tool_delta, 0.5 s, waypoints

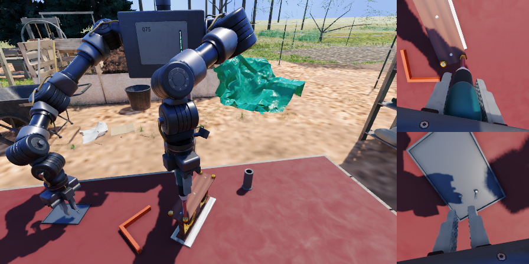R -503 608 512, 0 100 0, 37 0 93, 16. L -50 389 404, 0 100 0, 53 0 -85, 34. Base. Camera 665, -1 48 88, 100 2 0

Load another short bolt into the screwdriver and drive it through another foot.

R500500500 L501500504500500500490 B500500500
